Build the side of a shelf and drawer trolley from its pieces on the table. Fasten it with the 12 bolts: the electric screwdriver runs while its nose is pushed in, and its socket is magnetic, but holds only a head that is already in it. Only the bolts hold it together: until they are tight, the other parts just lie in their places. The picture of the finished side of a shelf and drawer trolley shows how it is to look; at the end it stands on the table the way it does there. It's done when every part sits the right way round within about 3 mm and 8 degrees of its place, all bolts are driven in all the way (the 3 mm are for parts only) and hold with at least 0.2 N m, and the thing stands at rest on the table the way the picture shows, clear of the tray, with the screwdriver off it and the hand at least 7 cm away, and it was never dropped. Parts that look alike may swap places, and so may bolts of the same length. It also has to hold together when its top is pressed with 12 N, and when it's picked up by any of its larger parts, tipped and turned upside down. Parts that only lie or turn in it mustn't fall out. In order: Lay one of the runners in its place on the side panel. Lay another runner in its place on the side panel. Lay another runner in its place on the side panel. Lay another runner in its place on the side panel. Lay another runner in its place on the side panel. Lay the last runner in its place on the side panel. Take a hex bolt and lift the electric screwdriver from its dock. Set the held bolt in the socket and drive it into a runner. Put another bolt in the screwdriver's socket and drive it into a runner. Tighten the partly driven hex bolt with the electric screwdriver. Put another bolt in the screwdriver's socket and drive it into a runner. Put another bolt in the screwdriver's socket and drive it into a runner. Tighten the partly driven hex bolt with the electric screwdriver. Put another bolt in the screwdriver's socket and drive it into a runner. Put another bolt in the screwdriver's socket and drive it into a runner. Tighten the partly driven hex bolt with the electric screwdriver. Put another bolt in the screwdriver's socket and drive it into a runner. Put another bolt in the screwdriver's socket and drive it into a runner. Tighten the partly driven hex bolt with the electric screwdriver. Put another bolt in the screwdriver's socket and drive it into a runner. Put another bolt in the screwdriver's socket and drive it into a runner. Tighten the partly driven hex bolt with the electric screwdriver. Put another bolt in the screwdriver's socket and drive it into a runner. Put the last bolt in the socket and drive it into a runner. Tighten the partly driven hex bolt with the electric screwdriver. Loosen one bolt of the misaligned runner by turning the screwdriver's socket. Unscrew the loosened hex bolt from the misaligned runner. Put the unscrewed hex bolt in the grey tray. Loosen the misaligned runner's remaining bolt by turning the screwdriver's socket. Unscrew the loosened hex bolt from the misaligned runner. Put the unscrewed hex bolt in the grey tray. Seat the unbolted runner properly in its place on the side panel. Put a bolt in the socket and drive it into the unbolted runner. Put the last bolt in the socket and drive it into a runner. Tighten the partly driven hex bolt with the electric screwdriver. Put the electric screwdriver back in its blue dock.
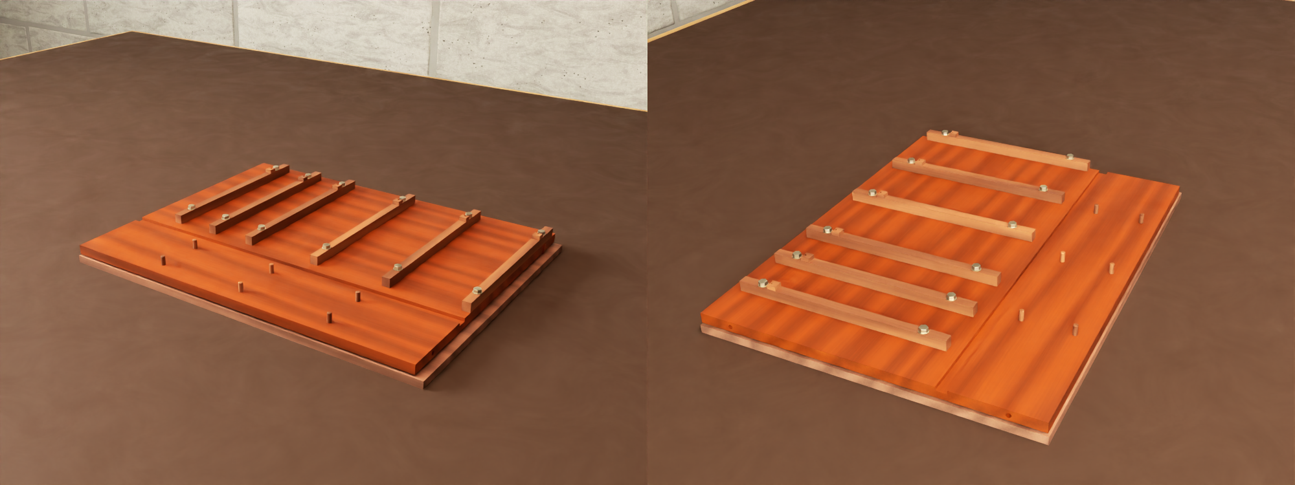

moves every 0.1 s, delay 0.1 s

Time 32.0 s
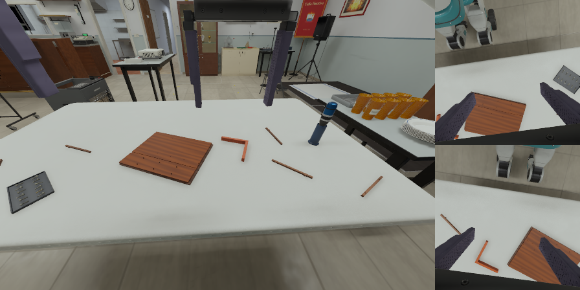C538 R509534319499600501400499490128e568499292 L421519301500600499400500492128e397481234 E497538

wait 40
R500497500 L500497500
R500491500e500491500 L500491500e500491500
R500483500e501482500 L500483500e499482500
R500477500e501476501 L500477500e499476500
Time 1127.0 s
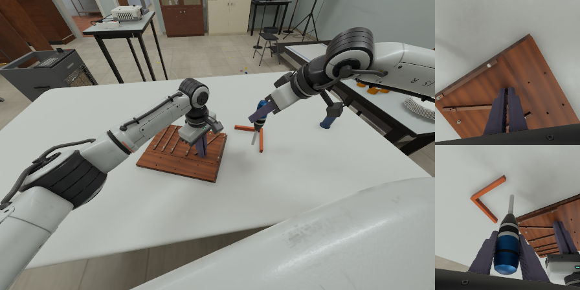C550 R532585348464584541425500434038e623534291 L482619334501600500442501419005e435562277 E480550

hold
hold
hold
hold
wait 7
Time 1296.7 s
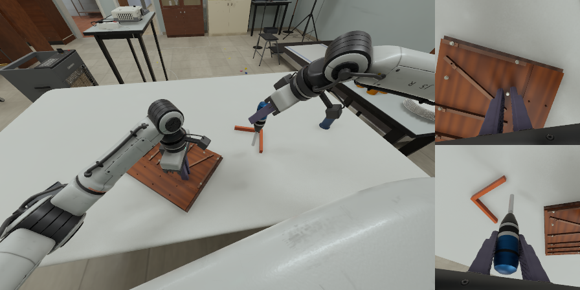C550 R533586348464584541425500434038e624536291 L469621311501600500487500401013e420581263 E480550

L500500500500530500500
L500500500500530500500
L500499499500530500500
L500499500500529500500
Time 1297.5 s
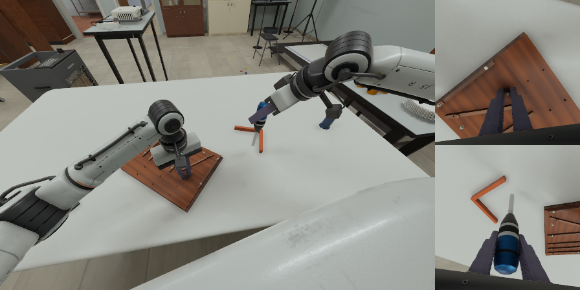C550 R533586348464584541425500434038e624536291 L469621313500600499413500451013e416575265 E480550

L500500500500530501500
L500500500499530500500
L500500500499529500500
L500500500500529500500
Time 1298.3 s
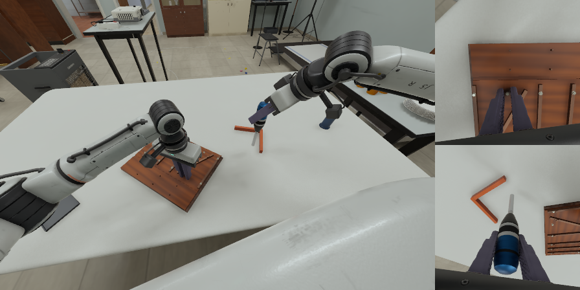C550 R533586348464584541425500434038e623536291 L470621313499600500409499541013e413569267 E480550

L500500500500530500500
L500500500500530500500
L500500500500530500500
L500500500500530500500
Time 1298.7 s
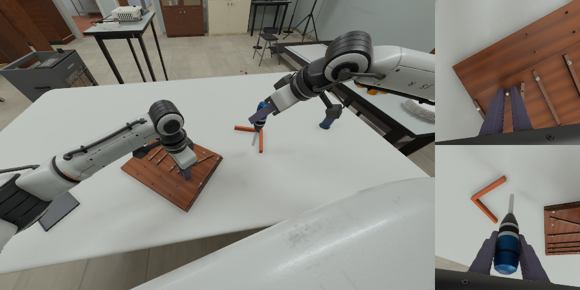C550 R533586348464584541425500434038e624536291 L471621313499600500437499578013e412567267 E480550

L500499499500530500500
L500500499500526500500
L500500500500514500500
L500500501500504500500
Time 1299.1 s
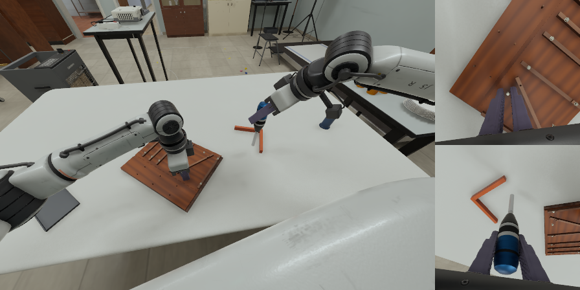C550 R533586348464584541425500434038e624536291 L472621313499600501473499596013e411564267 E480550

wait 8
L500500500500500500496
hold
hold
hold
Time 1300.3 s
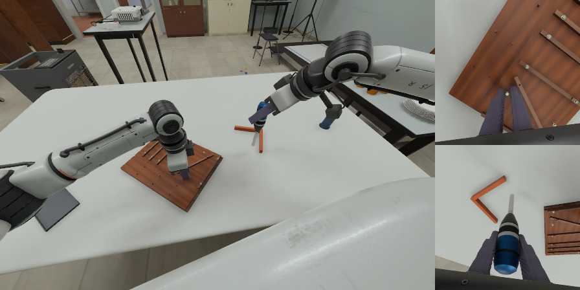C550 R533586348464584541425500434038e624536291 L472621313499600501474499597013e411564268 E480550

L500499499500500500497
hold
hold
L500500500
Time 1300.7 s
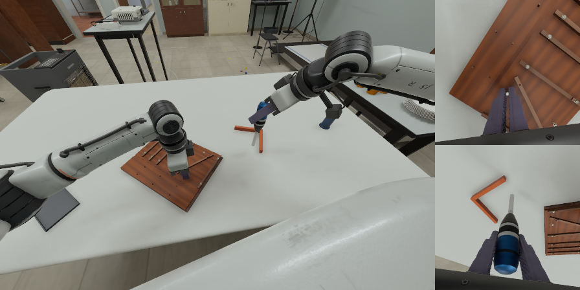C550 R533586348464584541425500434038e624536291 L472621313499600501474499597006e411564267 E480550

hold
hold
hold
hold
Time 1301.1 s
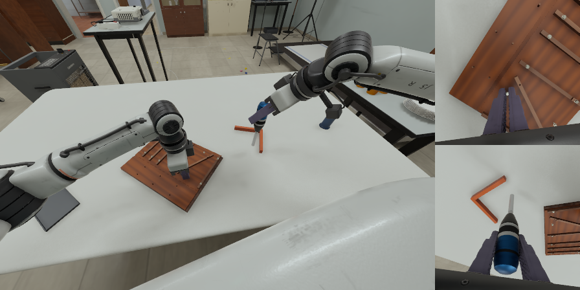C550 R533586348464584541425500434038e624536291 L472621313499600501474499597006e411564268 E480550

hold
hold
hold
hold
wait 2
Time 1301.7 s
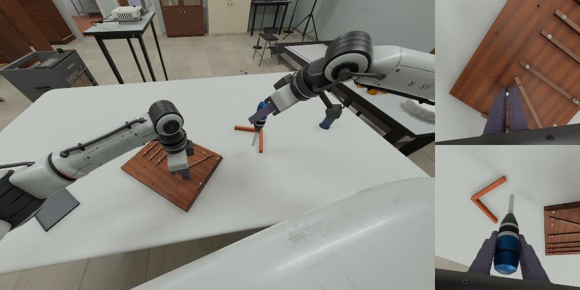C550 R533586348464584541425500434038e624536291 L472621313499600501474499597006e411564268 E480550

hold
hold
hold
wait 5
L500500500500495500500
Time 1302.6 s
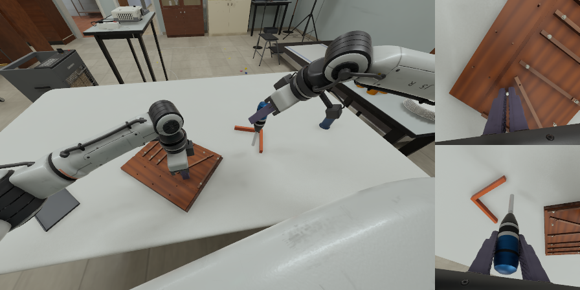C550 R533586348464584541425500434038e623536291 L472621313499600501474499597006e411564268 E480550

L500500500500480500500
L500500500501467500500
L500500500501462500500
L500500500500461500500
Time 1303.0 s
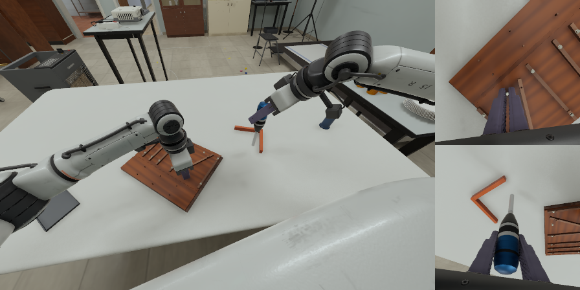C550 R533586348464584541425500434038e624536291 L471621313498600501448499586006e411566267 E480550

L500500500500461500500
L500500500500462500500
L500500500500462499500
L500499500500461499500
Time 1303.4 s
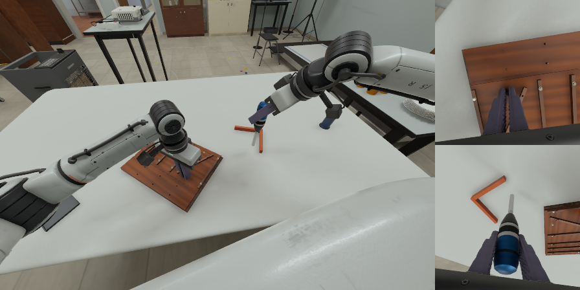C550 R533586348464584541425500434038e624536291 L470621313498600500409498542006e413570267 E480550

L500500500500461500500
L500500500500461500500
L500500500500461500500
L500500500500462500500
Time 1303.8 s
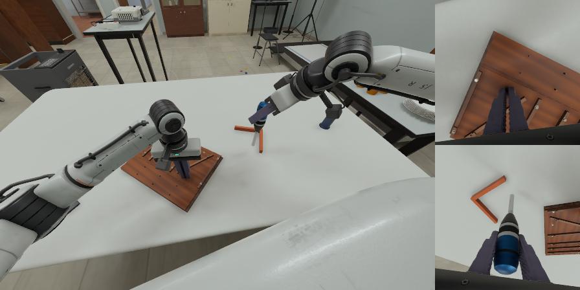C550 R533586348464584541425500434038e623536291 L470621313499600499402499483006e416574265 E480550

L500500500501462500500
L500500500501461500500
L500500500500461500500
L500500500500462499500
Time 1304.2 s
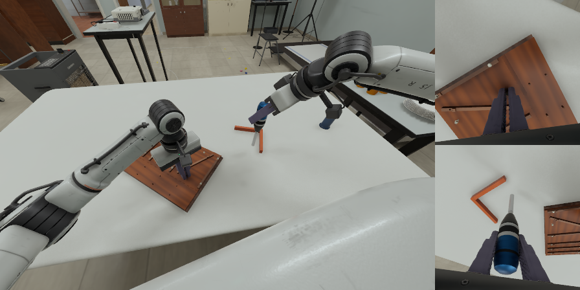C550 R533586348464584541425500434038e624536291 L469621312500600499428499430006e419579264 E480550

L500500500501462500500
L500500500501461500500
L500500500500461500500
L500500500500462500500
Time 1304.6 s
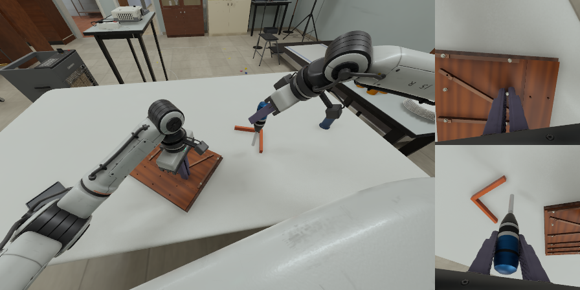C550 R533586348464584541425500434038e623536291 L469621311501600500480500402006e423584262 E480550

L500500500500467500500
L500500500501481500500
hold
hold
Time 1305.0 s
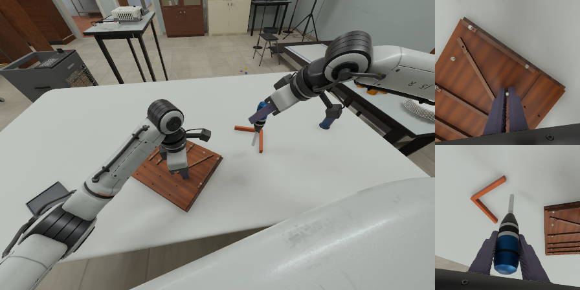C550 R533586348464584541425500434038e624536291 L470621311501600500526500403006e424585262 E480550

hold
L500500500500500500507
hold
hold
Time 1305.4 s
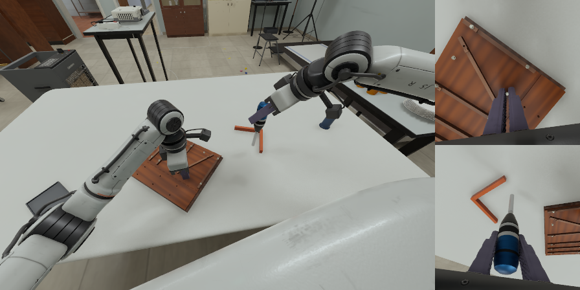C550 R533586348464584541425500434038e624536291 L470621311501600500526500404006e424585261 E480550

hold
hold
hold
hold
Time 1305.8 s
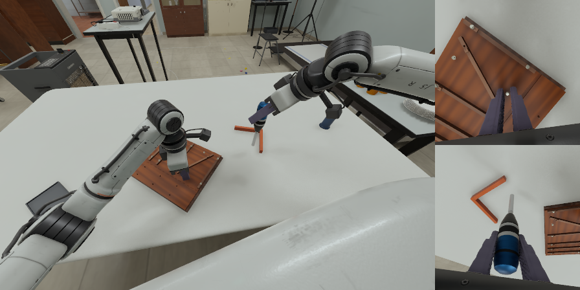C550 R533586348464584541425500434038e624536291 L470621311501600500526500403013e424585261 E480550

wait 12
Le496496502
hold
L500499500e495495502
hold
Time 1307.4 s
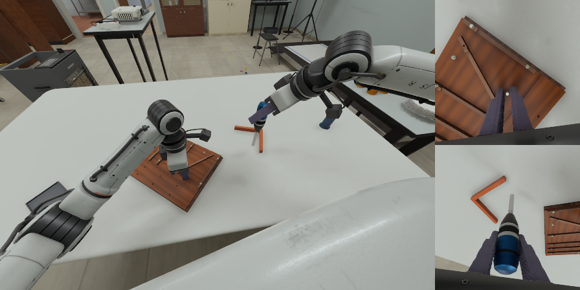C550 R533586348464584541425500434038e624536291 L470621311501600500526500403013e423584262 E480550

hold
hold
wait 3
L500500500500503500500
L500500500500514500500
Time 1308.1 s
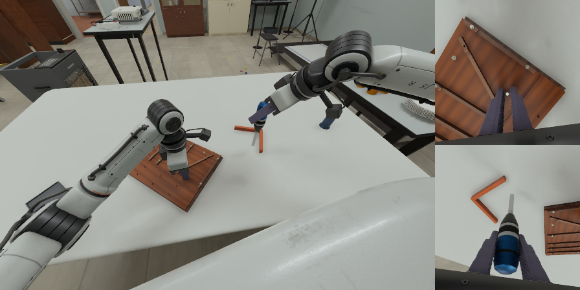C550 R533586348464584541425500434038e623536291 L470620311501600500526500403013e422583262 E480550

L500499500500524500500
L499499500500527500500
L500500500500527500500
L500500500500527500500
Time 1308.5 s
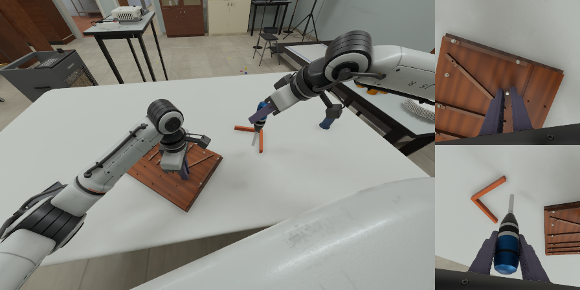C550 R533586348464584541425500434038e623536291 L469620311501600500491500400013e420581263 E480550

L500500500500527500500
L500500500500527500500
L500499500500527500500
L500499500500527500500
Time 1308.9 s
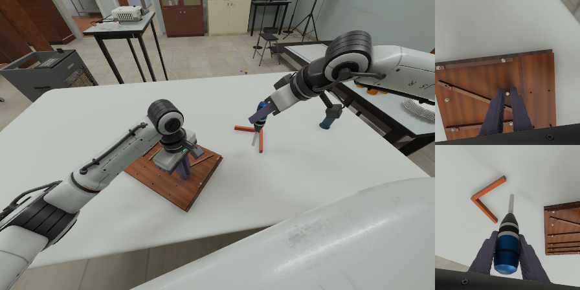C550 R533586348464584541425500434038e624536291 L469620312500600500451500413013e418578264 E480550

L500500500500527500500
L500500500500527500500
L500500500500527500500
L500500499500528500500
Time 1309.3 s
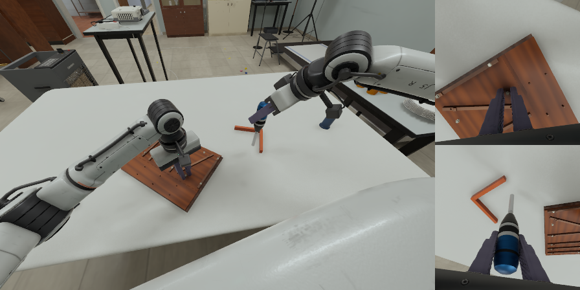C550 R533586348464584541425500434038e624536291 L469620313500600500419500441013e416575265 E480550

L500500500500527501500
L500500500500527501500
L500500499499527500500
L499499500500527500500
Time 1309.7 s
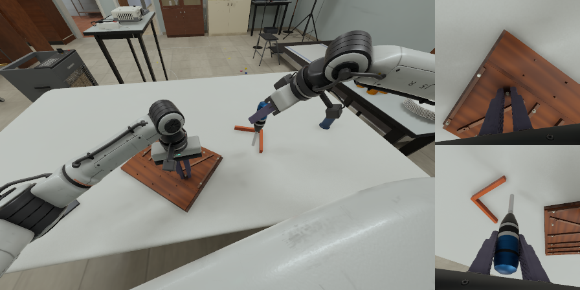C550 R533586348464584541425500434038e623536291 L470620313499600500402499480013e415573266 E480550

L500500500500527500500
L501500500500527500500
L500500501500527500500
L499500500500527500500
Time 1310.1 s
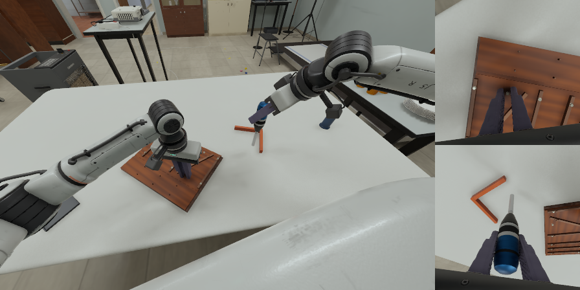C550 R533586348464584541425500434038e623536291 L470620313499600500402499521013e413570266 E480550

L500500499500527500500
L500499500500528500500
L500499500500528500500
L500500500500527500500
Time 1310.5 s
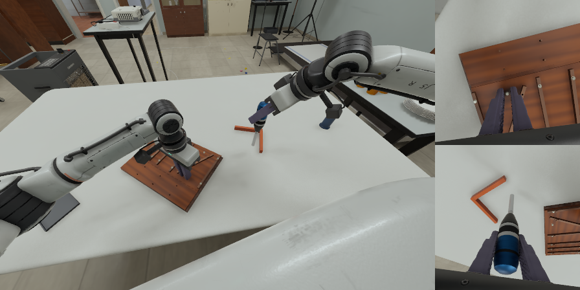C550 R533586348464584541425500434038e623536291 L471620314499600500420499560013e412568267 E480550

L501500500500527500500
L500500500500527501500
L500500500500527501500
L500500500500527500500
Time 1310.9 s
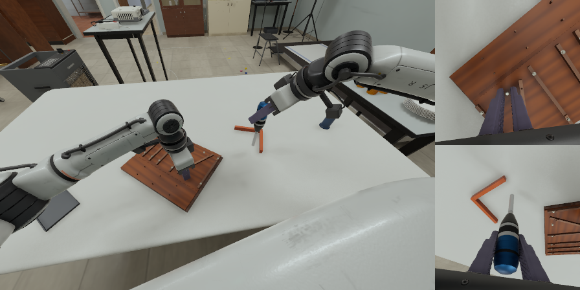C550 R533586348464584541425500434038e623536291 L471620313498600500452499587013e411566267 E480550

L500500499500524500500
L500500499500513500500
hold
hold
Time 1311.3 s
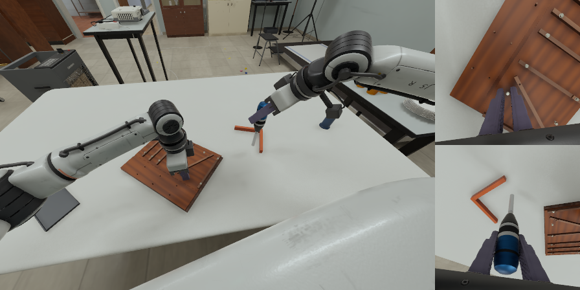C550 R533586348464584541425500434038e623536291 L472620313499600501477499597013e411564268 E480550

hold
L500499500500500500500
hold
L500500501
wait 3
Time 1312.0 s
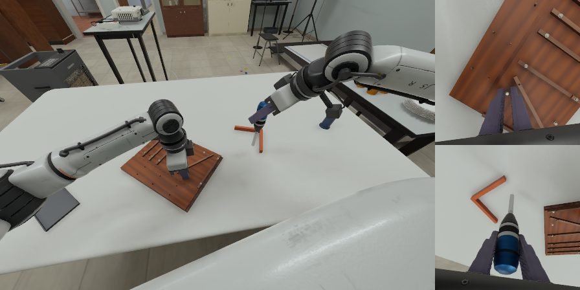C550 R533586348464584541425500434038e623536291 L472620313499600501477499597013e411564268 E480550

L500500499500500500496
hold
L500500500
hold
L500500500500500500497
hold
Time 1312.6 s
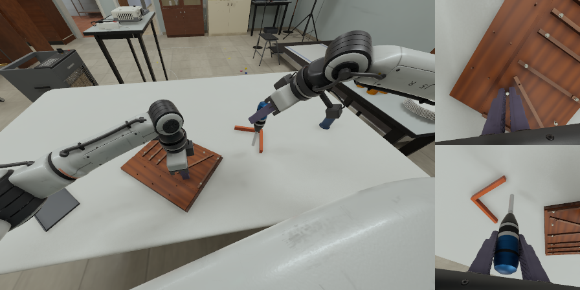C550 R533586348464584541425500434038e623536291 L472620313499600500477499597006e411564268 E480550

hold
hold
hold
hold
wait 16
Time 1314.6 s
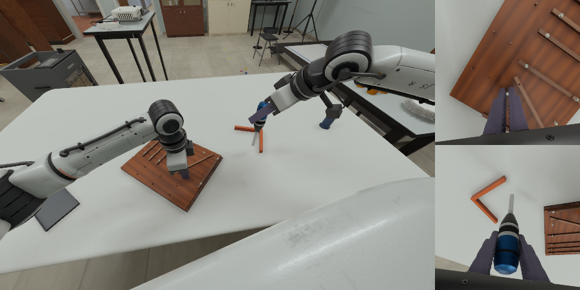C550 R533586348464584541425500434038e623536291 L472620313499600500477499597006e411564268 E480550

L500499500500495500500
L500499500500480500500
L500499500500467500500
L500500500501462500500
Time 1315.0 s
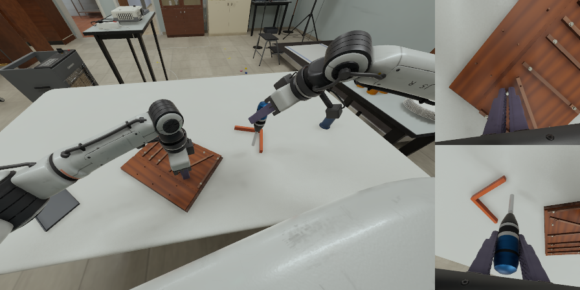C550 R533586348464584541425500434038e623536291 L471620313499600500457499591006e411565267 E480550

L500500500501461500500
L500500500500461499500
L500500500500460499500
L500500500500460500500
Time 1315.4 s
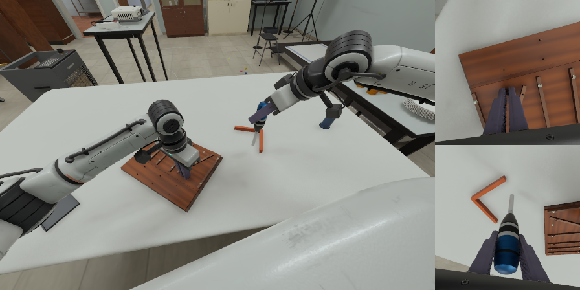C550 R533586348464584541425500434038e624536291 L471620313499600500414499550006e412569266 E480550

L500500500500461500500
L500500500500461500500
L500500500500461500500
L500500500500461500500
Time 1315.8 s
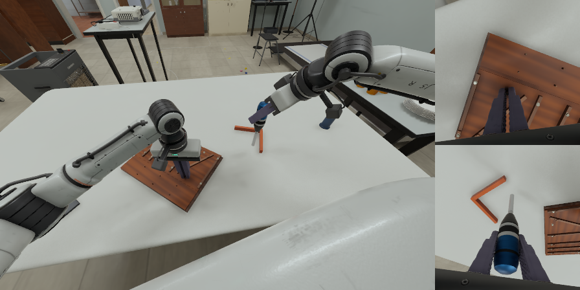C550 R533586348464584541425500434038e624536291 L470620313499600499400499492006e415573266 E480550

L500500500501461499500
L500500500501461499500
L500500500500461500500
L500500500500461500500
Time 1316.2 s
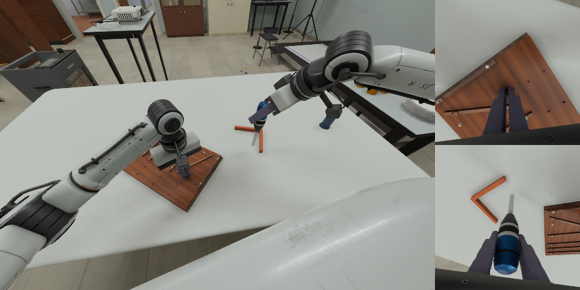C550 R533586348464584541425500434038e624536291 L469620312500600500423500437006e417578264 E480550

L500500500500461500500
L500500500500461500500
L501500500501461500500
L500500500501461500500
